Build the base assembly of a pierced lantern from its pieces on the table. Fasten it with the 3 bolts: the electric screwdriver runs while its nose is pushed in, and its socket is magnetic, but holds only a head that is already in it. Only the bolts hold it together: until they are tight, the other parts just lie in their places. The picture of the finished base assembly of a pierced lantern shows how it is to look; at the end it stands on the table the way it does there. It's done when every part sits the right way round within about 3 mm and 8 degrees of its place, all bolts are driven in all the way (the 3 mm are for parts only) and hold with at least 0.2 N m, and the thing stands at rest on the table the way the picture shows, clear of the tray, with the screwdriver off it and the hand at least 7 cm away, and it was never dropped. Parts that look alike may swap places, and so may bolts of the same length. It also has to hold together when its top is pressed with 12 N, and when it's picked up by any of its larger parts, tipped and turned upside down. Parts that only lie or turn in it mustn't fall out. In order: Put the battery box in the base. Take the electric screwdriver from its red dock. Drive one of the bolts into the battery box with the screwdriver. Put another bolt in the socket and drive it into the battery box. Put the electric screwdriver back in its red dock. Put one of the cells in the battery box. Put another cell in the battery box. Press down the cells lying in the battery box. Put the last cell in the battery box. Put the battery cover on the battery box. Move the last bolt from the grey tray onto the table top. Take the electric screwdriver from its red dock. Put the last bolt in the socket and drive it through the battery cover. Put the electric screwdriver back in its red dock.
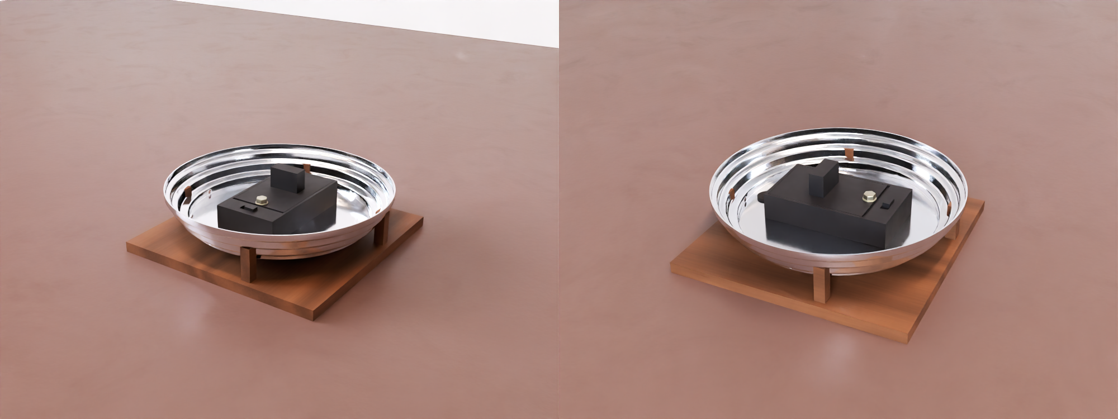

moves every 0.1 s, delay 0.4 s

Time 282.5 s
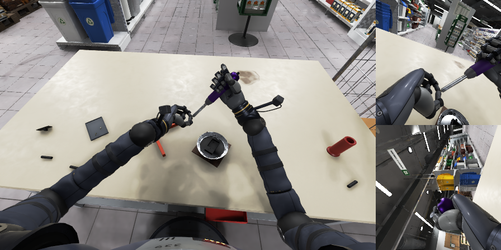C553 R523572352430429498492505600000t534560605i520536572m505535571r491532564l478531561e574629254 L505620345583553516519500402000t518459606i520447607m506455564r489458557l478459552e407619269

hold
Li500503499
hold
Rm501506480
Ri501509480
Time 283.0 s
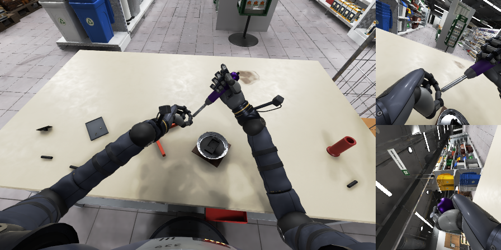C553 R523572352430429498492505600000t534560605i520536572m505535571r491532564l478531561e574629254 L505620345583553516519500402000t518460606i520447607m506455564r489458557l478459552e407619269

hold
hold
hold
Rt500512492
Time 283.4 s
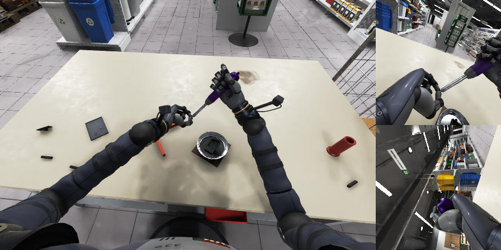C553 R523572352430429498492505600000t534560605i520536572m505535571r491532564l478531561e574629254 L505620345583553516519500402000t518460606i519447607m506455564r489458557l478459552e407619269

hold
hold
hold
hold
hold
hold
hold
hold
Rt499511493
Ri502509480
hold
Rt500511494l499511489
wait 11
Rl499511488
Rt499512493
hold
hold
hold
hold
Rm500506481
hold
hold
hold
hold
hold
hold
Rm501506481
Lt500497498
Rt500512492
hold
Rr499511487 L500501499
hold
L499501499
L499501499
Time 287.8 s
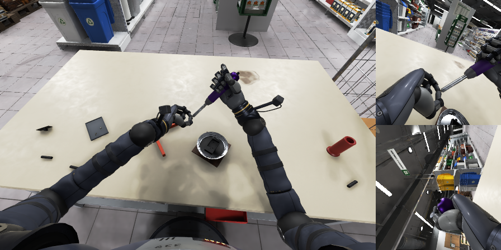C553 R523572352430429498492505600000t534560605i520536572m505535571r491532564l478531561e574629254 L505620345583553516519500402000t518460606i519447607m506455564r489458557l478459552e407619269

L499501500
L499501500i501503498
Rl500511488
hold
